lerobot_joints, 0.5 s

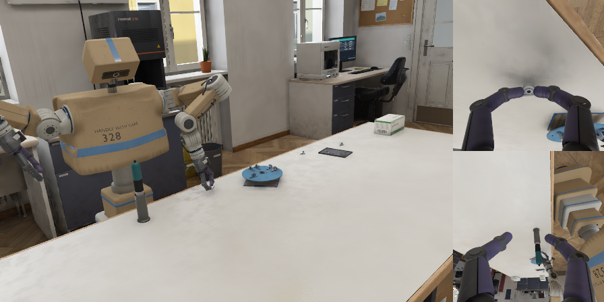R joints 162 62 -140 96 -84 49 -46, 350 -399 275, 10 43 -90, -97 25 1, 56, tips 0 -36 146, 0 36 146. L joints 110 16 -126 125 -69 -15 144, 354 229 17, 24 18 -95, -62 78 -1, 13, tips 0 16 129, 0 -14 130. Torso joints 405. Base. Camera 1529 -602 643, -75 59 -31, 63 77 -7
{"right_j1.pos": 162.0, "right_j2.pos": 61.7, "right_j3.pos": -139.8, "right_j4.pos": 95.7, "right_j5.pos": -84.3, "right_j6.pos": 48.7, "right_j7.pos": -45.8, "right_grip.pos": 44, "right_thumb_x.pos": 0.0, "right_thumb_y.pos": -36.5, "right_thumb_z.pos": 146.4, "right_index_x.pos": 0.0, "right_index_y.pos": 36.2, "right_index_z.pos": 146.0, "left_j1.pos": 109.8, "left_j2.pos": 15.5, "left_j3.pos": -125.5, "left_j4.pos": 125.2, "left_j5.pos": -69.4, "left_j6.pos": -14.6, "left_j7.pos": 144.4, "left_grip.pos": 11, "left_thumb_x.pos": 0.0, "left_thumb_y.pos": 15.8, "left_thumb_z.pos": 129.2, "left_index_x.pos": 0.0, "left_index_y.pos": -14.3, "left_index_z.pos": 129.5, "t1.pos": 404.6, "forward.pos": 0.0, "left.pos": 0.0, "turn_left.pos": 0.0}

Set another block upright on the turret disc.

{"right_j1.pos": 162.0, "right_j2.pos": 61.7, "right_j3.pos": -139.9, "right_j4.pos": 95.7, "right_j5.pos": -84.3, "right_j6.pos": 48.7, "right_j7.pos": -45.8, "right_grip.pos": 45, "right_thumb_x.pos": 0.0, "right_thumb_y.pos": -36.4, "right_thumb_z.pos": 146.4, "right_index_x.pos": 0.0, "right_index_y.pos": 36.5, "right_index_z.pos": 146.1, "left_j1.pos": 111.5, "left_j2.pos": 32.8, "left_j3.pos": -122.6, "left_j4.pos": 131.8, "left_j5.pos": -62.1, "left_j6.pos": -18.3, "left_j7.pos": 144.1, "left_grip.pos": 0, "left_thumb_x.pos": 0.0, "left_thumb_y.pos": 5.8, "left_thumb_z.pos": 124.3, "left_index_x.pos": 0.0, "left_index_y.pos": 0.7, "left_index_z.pos": 122.5, "t1.pos": 404.6, "forward.pos": 0.0, "left.pos": 0.0, "turn_left.pos": 0.0}
